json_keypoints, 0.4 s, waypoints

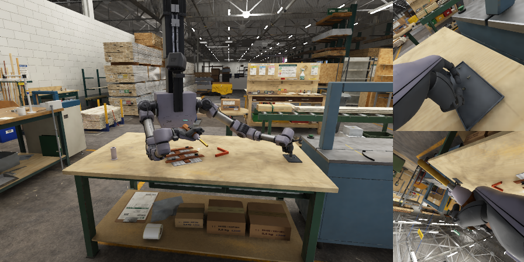R 540 26 1117, 1 80 60, -26 58 -77, 0, tips 35 62 104, 21 37 68, 5 36 69, -11 31 64, -25 29 62. L 357 794 781, 13 12 -98, 81 -59 3, 0, tips 16 -35 108, 22 -58 109, 5 -43 74, -11 -40 66, -27 -38 60. Base. Camera 1586 -342 1384, -92 30 -26, 31 95 0
{"right": {"points": [538.3, -70.4, 1045.0, 542.6, 19.9, 1124.6, 537.3, 31.5, 1109.1], "thumb": [34.7, 62.4, 103.7], "index": [21.1, 37.0, 68.4], "middle": [5.0, 35.6, 68.6], "ring": [-10.6, 31.4, 64.4], "little": [-25.2, 29.2, 61.9]}, "left": {"points": [341.2, 779.6, 899.4, 365.1, 788.5, 781.7, 348.6, 800.4, 781.0], "thumb": [15.7, -35.2, 108.5], "index": [21.9, -58.2, 109.4], "middle": [5.0, -43.1, 74.0], "ring": [-11.3, -40.2, 66.1], "little": [-27.1, -37.9, 59.7]}, "base": [0.0, 0.0, 0.000]}

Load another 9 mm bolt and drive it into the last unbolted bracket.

{"right": {"points": [538.4, -70.4, 1046.2, 542.7, 20.3, 1125.3, 537.4, 31.8, 1109.8], "thumb": [33.9, 65.1, 102.3], "index": [21.1, 47.0, 56.4], "middle": [7.0, 45.6, 58.1], "ring": [-9.5, 43.4, 52.4], "little": [-26.2, 40.1, 46.3]}, "left": {"points": [341.4, 780.4, 878.2, 365.6, 789.9, 760.6, 349.1, 801.9, 759.9], "thumb": [15.3, -34.4, 108.4], "index": [22.0, -58.7, 109.9], "middle": [5.0, -43.4, 73.6], "ring": [-11.3, -40.2, 66.2]}}
